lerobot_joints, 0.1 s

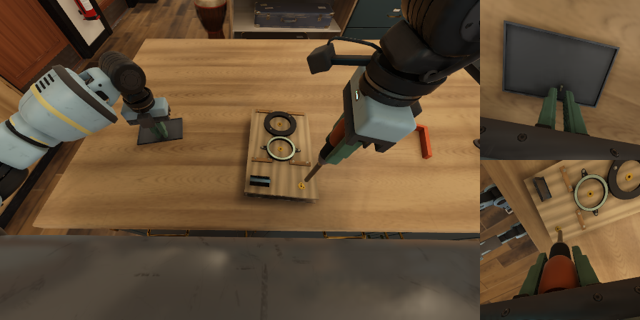R joints 135 46 -82 128 -72 96 9, 384 -167 205, 1 3 -100, 97 -26 0, 37. L joints 96 42 -64 92 71 -98 -126, 561 263 25, 1 0 -100, 18 -98 1, 11. Torso joints 330. Base. Camera 207 1 454, 51 1 -86, 1 -100 0
{"right_j1.pos": 134.8, "right_j2.pos": 46.1, "right_j3.pos": -81.5, "right_j4.pos": 128.3, "right_j5.pos": -72.4, "right_j6.pos": 96.5, "right_j7.pos": 8.9, "right_grip.pos": 33, "left_j1.pos": 96.2, "left_j2.pos": 42.0, "left_j3.pos": -63.6, "left_j4.pos": 92.1, "left_j5.pos": 70.8, "left_j6.pos": -98.0, "left_j7.pos": -125.9, "left_grip.pos": 10, "t1.pos": 329.6, "forward.pos": 0.0, "left.pos": 0.0, "turn_left.pos": 0.0}

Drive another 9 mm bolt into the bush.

{"right_j1.pos": 134.2, "right_j2.pos": 45.9, "right_j3.pos": -81.9, "right_j4.pos": 128.6, "right_j5.pos": -73.2, "right_j6.pos": 96.1, "right_j7.pos": 9.2, "right_grip.pos": 0, "left_j1.pos": 95.5, "left_j2.pos": 42.0, "left_j3.pos": -63.7, "left_j4.pos": 92.0, "left_j5.pos": 70.5, "left_j6.pos": -97.5, "left_j7.pos": -125.3, "left_grip.pos": 10, "t1.pos": 329.6, "forward.pos": 0.0, "left.pos": -0.1, "turn_left.pos": 0.0}
